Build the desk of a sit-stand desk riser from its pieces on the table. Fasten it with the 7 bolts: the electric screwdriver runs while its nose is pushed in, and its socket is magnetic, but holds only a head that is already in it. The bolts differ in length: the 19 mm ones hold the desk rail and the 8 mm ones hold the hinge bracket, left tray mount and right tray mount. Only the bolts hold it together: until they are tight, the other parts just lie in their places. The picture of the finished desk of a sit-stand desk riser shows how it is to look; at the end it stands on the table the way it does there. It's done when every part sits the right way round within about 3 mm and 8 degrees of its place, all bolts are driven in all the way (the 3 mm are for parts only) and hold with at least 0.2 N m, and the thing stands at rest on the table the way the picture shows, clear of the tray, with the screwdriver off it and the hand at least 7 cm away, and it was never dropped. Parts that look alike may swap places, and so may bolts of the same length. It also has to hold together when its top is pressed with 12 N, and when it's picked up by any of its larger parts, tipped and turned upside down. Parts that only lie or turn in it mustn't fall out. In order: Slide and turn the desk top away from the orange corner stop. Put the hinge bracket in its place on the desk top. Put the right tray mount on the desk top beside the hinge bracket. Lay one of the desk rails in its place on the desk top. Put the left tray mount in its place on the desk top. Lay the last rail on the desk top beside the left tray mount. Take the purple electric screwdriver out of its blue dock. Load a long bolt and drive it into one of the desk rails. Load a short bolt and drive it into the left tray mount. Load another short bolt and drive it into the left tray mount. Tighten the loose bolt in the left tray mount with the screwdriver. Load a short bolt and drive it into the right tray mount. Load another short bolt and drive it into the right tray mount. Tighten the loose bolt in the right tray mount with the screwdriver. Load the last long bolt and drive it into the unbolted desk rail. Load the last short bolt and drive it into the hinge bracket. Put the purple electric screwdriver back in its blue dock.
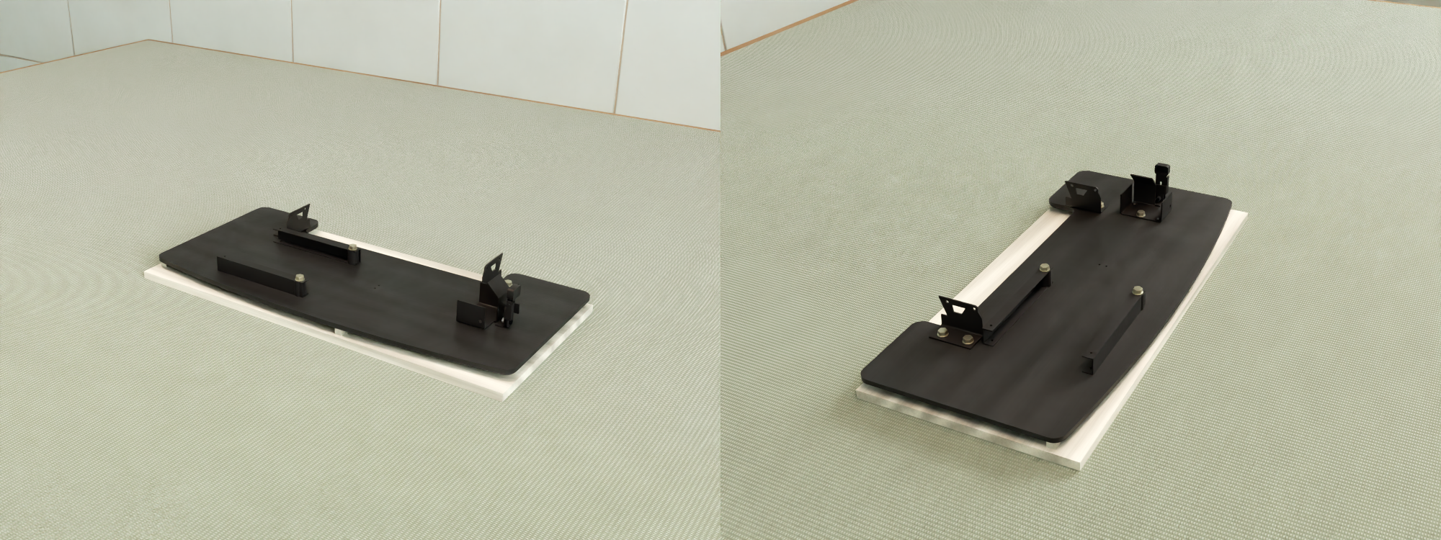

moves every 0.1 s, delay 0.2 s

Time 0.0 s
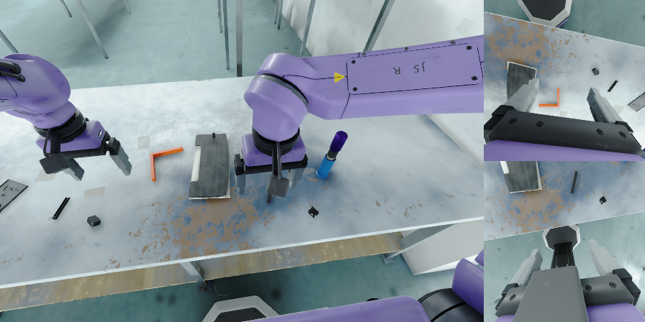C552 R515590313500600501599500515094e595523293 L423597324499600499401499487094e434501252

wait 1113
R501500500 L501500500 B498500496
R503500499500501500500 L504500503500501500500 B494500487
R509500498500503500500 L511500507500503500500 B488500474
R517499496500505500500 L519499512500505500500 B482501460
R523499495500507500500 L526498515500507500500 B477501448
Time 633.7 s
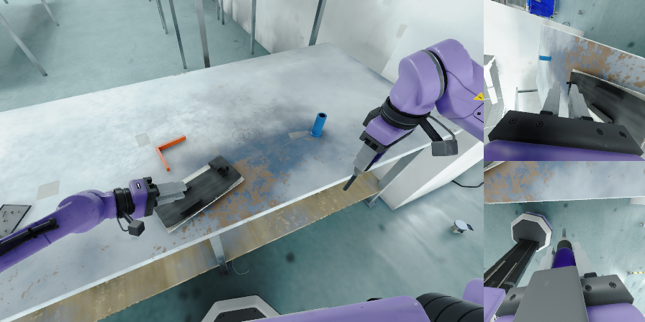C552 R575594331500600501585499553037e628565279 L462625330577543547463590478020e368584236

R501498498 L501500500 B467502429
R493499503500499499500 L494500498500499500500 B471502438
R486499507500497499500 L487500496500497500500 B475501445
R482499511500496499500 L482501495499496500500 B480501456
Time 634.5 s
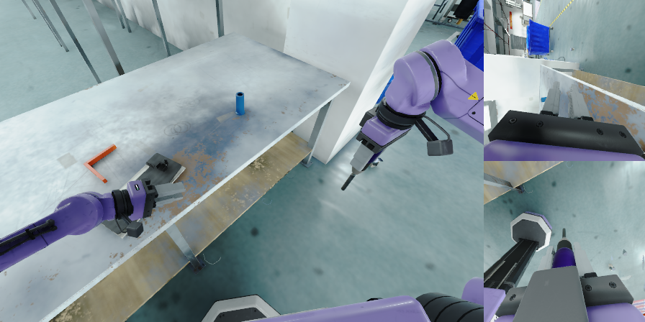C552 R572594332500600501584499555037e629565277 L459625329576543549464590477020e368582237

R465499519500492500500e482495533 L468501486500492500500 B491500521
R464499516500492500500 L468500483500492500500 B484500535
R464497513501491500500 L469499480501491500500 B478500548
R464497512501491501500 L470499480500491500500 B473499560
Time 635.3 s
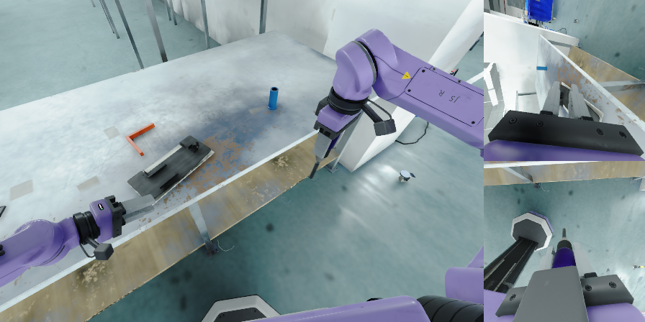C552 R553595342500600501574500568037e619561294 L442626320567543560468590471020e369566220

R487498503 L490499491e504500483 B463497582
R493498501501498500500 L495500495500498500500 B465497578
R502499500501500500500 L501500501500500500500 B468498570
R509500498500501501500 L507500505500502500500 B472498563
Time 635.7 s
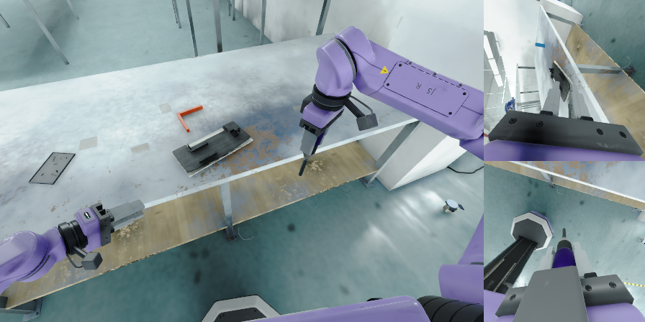C552 R545594344500600501570499572037e614560300 L437626316563543565469590470020e371564213

R517500496500503501500 L513500509500503500500 B476498552
R522500494500505500500 L518500511500505500500 B481499541
R527499491500506500500 L522500514500506500500 B487499526
R532499490500507500500 L526500516500507500500 B493499513
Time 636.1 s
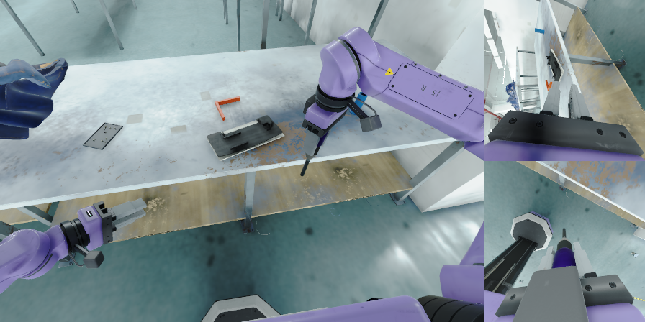C552 R547595344500600501570499571037e616560298 L438626317564543564469590470020e370565217

R532500489499508500500 L527500517499507500500 B500499507
R526500491 L523500514499506500500 B507500513
R511500496 L510500507500502500500 B513500527
R493499504499498499500 L494501499500498500500 B519500541
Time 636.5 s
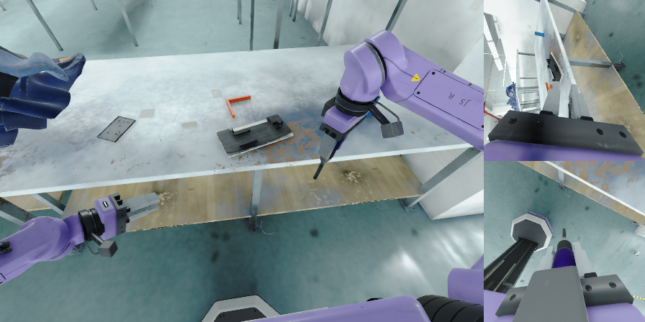C552 R556594340500600502576499565037e621561291 L446625322569543558467590473020e368569222

R479499509500495499500 L482501491500495500500 B524501552
R473499512500494500500 L477501487500494500500 B528501562
R472500512500494500500 L477500486500494500500 B532502570
R475499510500494500500 L480500487500494500500 B535502575
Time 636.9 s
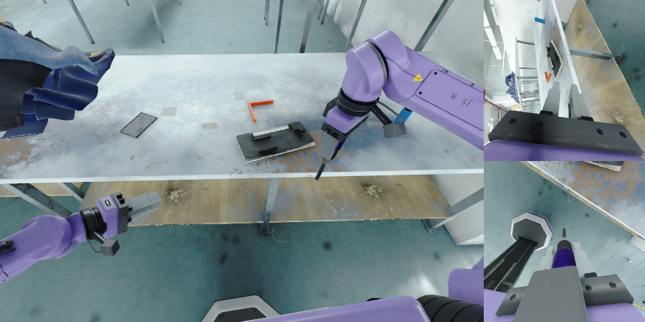C552 R555594341500600501575499566037e623561287 L445626321568543559467590472020e368569225

R478499508500494500500 L484500489500495500500 B536502579
R483499506 L487501492500496499500 B536502580
R488498503501497500500 L491500493 B536502580
R494498501 B534502576
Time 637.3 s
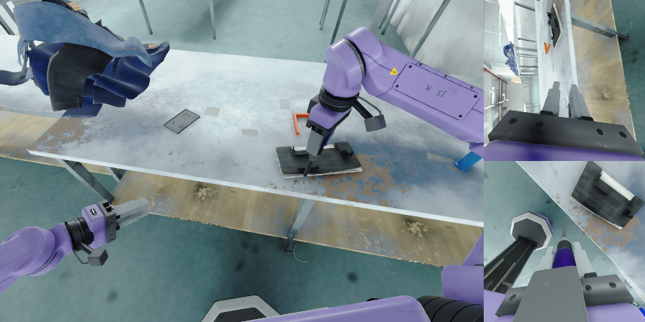C552 R549595344500600500571500570037e616560297 L439626317564544563468590470020e370565215

R500498499501500500500 L500499499500500500500 B531502570
R507499496500502500500 L505500503500502500500 B528502562
R513498493500504500500 L510499506500503500500 B523501551
R519499491500505500500 L515500510500505500500 B518501538
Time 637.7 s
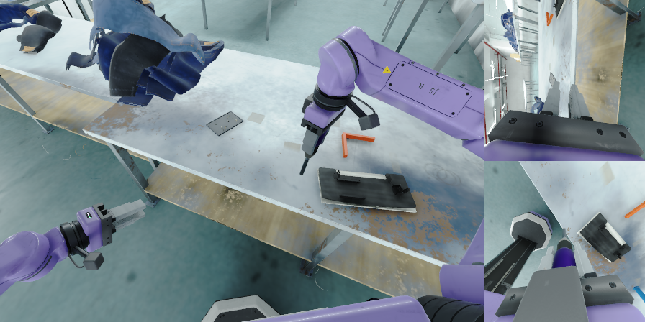C552 R546595344500600501569499572037e616559294 L438626316563543564470590469020e371565214

R525498488500506500500 L520499512500506501500 B512501525
R530498486500507501500 L524499513501507500500 B506500512
R532498484500508500500 L527499515500507500500 B502500498
R534498483500508500500 L529498515501508500500 B504500486
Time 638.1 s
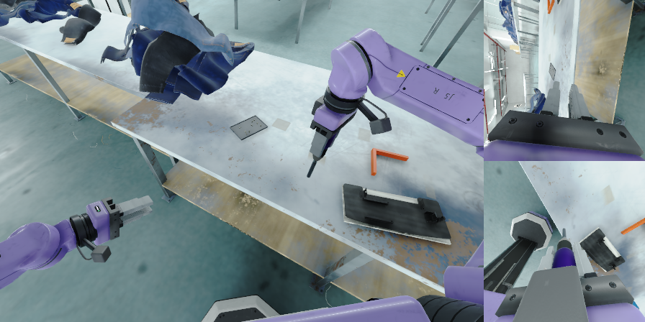C552 R552595342500600501573499568037e618560294 L442626319567543561468590471020e370566218

R533499483500508500500 L529499515500508500500 B508500474
R531500485500508500500 L528500516500508500500 B512500464
R529500486499508500500 L526501515500507500500 B516500454
R526499485500507500500 L524500512500507500500e502523523 B519499445
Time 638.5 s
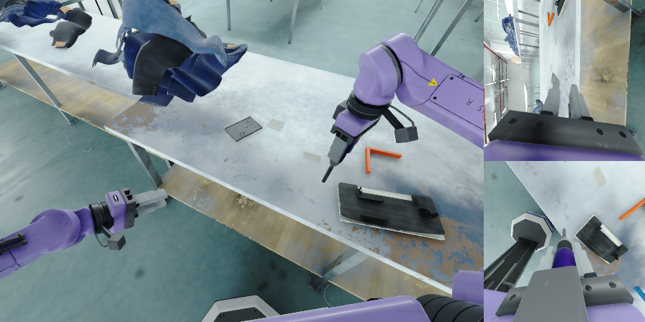C552 R562594338500600501579499562037e623562288 L451626325572543555466590474020e368573225

R524499485500506500500 L522499510500506501500 B521499437
R522499486500506500500 L521499508500506501500 B524499431
R519499488500505500500 L518499507500505500500 B526499426
R516499490499505500500 L516500507500504500500 B527498420
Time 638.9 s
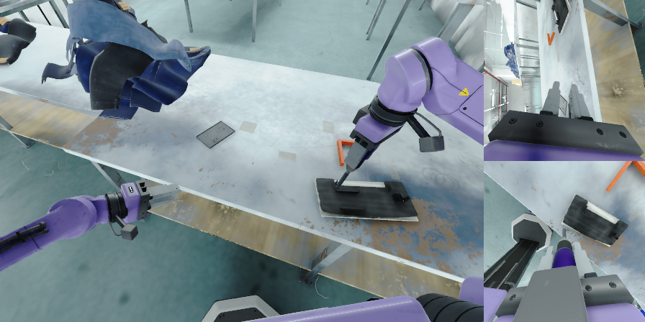C552 R570594333500600501583499556037e628564280 L458625328576543549464590477020e368579231

R513500491 L514501506500504500500 B528498417
R511499491500503500500 L512500504 B529498417
B529498418
R503499497 B528498419
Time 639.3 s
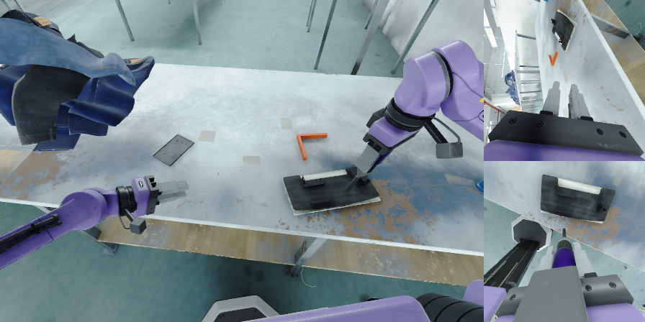C552 R575594330500600501586500552037e631566272 L463625330578543546463590478020e370583240

R500499499 L500499499 B527498423
R497499502500499500500 L497499498500499500500 B525498428
R494499504500498500500 L494499497500498500500 B523499434
R491498506500497500500 L490500495500497500500 B520499442
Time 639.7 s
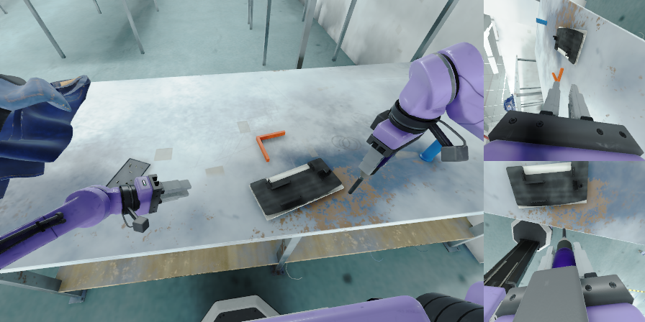C552 R577594328500600501586500550037e632566270 L465625331578543545462590479020e370584242

R487498508500496499500 L486500494500496500500 B517499451
R483498509500496500500 L484500492500496500500 B514499460
R481499511500495500500 L481499491500495500500 B511499471
R478499513500494500500 L479499490500494500500 B507500481
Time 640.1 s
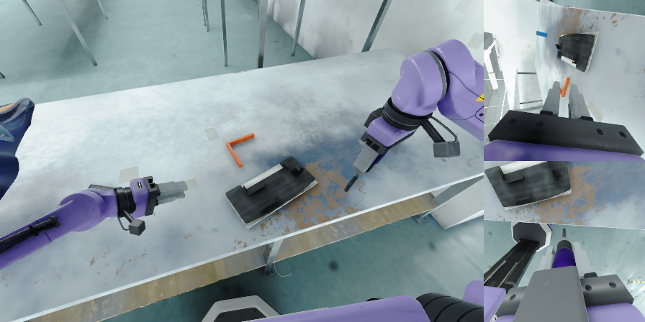C552 R574594330500600501585500553037e631565273 L462625329577543547463590478020e369582239

R476498514501493500500 L477499489500494500500
R475498513501494500500 L476500488500494500500
R477498510501495500500 L479499489501494500500
R483498508500496500500 L485500492
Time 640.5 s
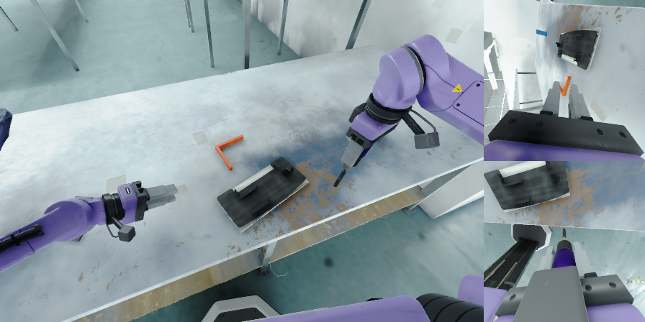C552 R568594334500600500582500558037e627563279 L456625327574544551464590475020e368578233

R490499506 L491500496500497500500
hold
R498499501
hold
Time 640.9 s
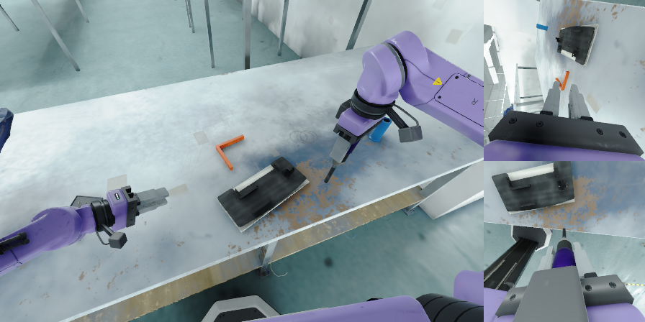C552 R562594338500600501579499562037e625561285 L450625324571543555465590474020e368573228

hold
hold
hold
hold
hold
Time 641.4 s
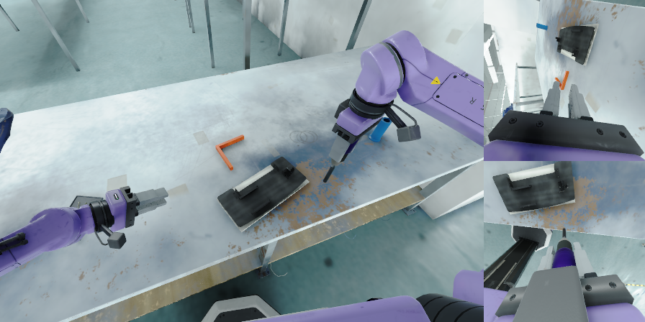C552 R562594338500600501579499562037e624561286 L450625324571543555466590474020e368573227

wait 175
L496501500502503504500
L492503500504506509500
L484505501507512516500
L478508502509516523500
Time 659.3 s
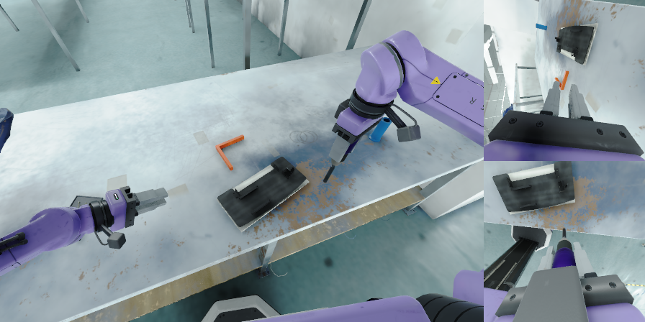C552 R562594338500600501579499562037e624561286 L450625324571544555465590474020e368573227

L473510503511520528500
L469511504512522532500
L468512504513523533500
L467511504513524534500
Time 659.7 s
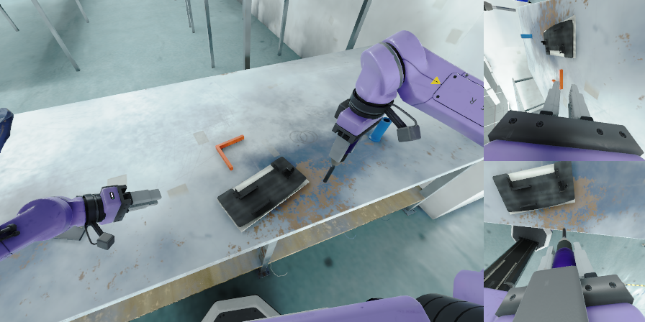C552 R562594338500600501579499562037e624561286 L444627325569554549444582489020e368572228

L466511504513524534500
L466510504513524534500
L465510505513524534500
L465510505513525533500
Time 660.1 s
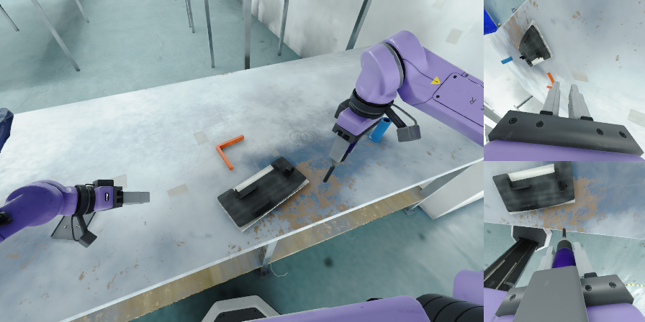C552 R562594338500600501579499562037e624561286 L433631326556572541418553520020e368573229

L464510506513526532500
L465510506513527531500
L465510506513529529500
L465510507512531527500
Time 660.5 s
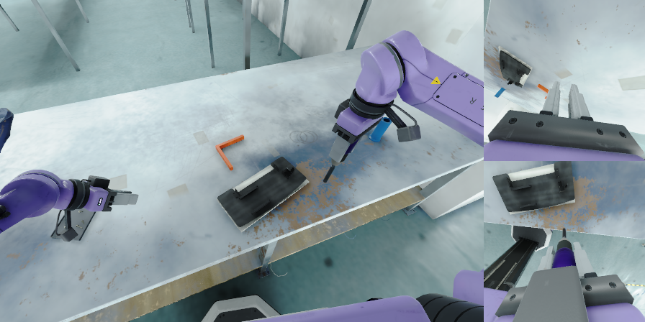C552 R562594338500600501579499562037e624561286 L422634328539583539415518549020e368573230

L465510507511533525500
L465510507510535524500
L465510505508536522500
L464509504507538520500
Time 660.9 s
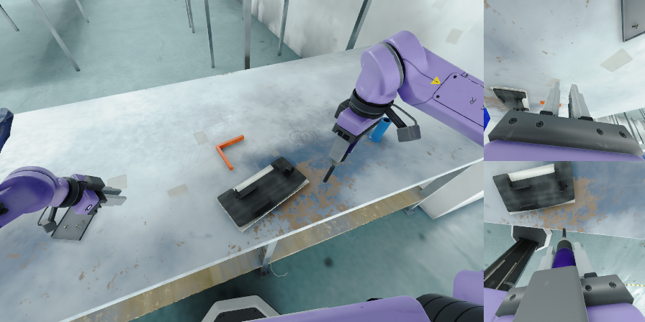C552 R562594338500600501579499562037e624561286 L413636330529587539431490572020e368574231

L465509504505539517500
L466509504503540515500
L467510504501541513500
L468510503499542512489e502514518
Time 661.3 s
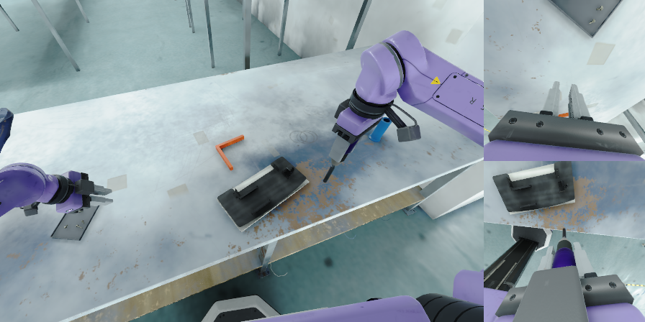C552 R562594338500600501579499562037e624561286 L400640332524591535475471592020e368574232

L468510503497542510500
L469509503496542509500
L469508503494542508500
L470507502493542507500e509517534
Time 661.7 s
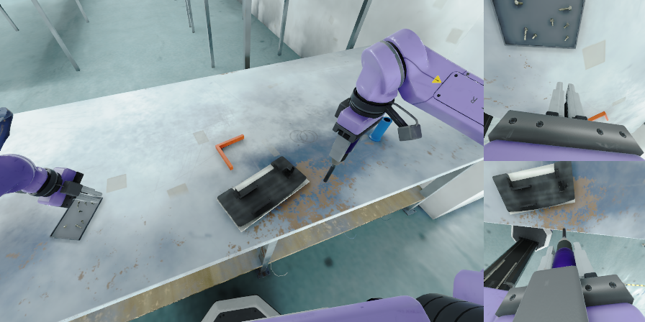C552 R562593338500600501579499562037e624561286 L391642333526594523521472594009e368577237

L470507501491542507500
L469508500491542506500
L468509501491542507500
L467508502491542507500
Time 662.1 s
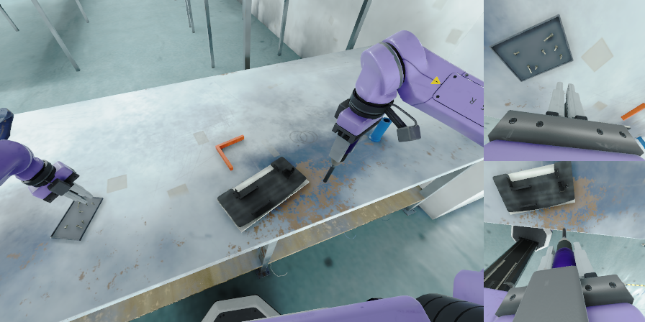C552 R562594338500600501579499562037e624561286 L381645334524597504562481576009e370583247

L468508502491541507500
L468508501491539507500
L472513500492534506500e515510527
L478520500494528505500
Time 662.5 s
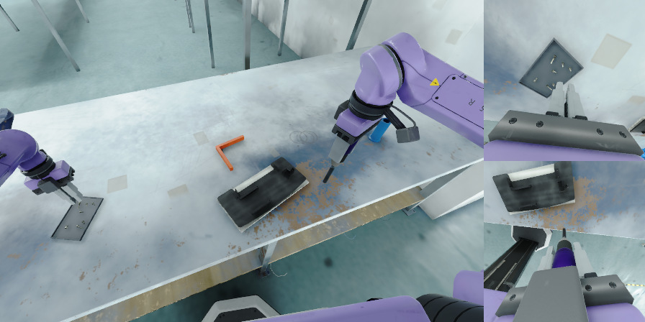C552 R562594338500600501579499562037e624561286 L372648335516598485590492543009e375586259

L486525500496519503500
L492526500
L496520500
hold
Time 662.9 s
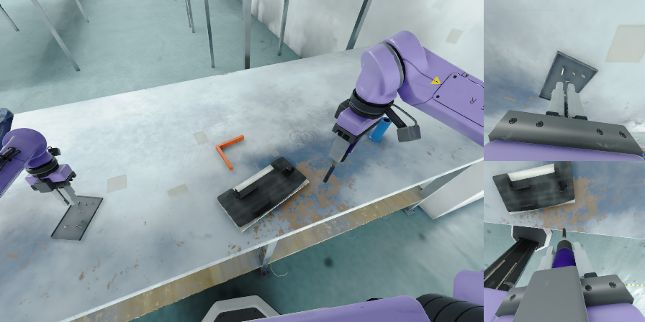C552 R562594338500600501579499562037e624561286 L365654335506597475599498515009e379589266

L500504500
hold
hold
hold
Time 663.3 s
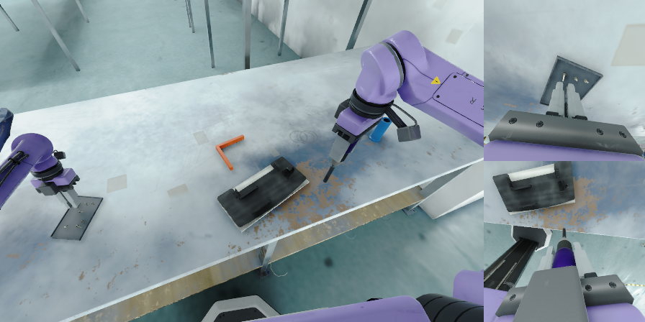C552 R562594338500600501579499562037e624561286 L365658335505597475599499513009e381591268

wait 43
L500501500
L499503500
L498505500500499501500
L497506500
L497507500
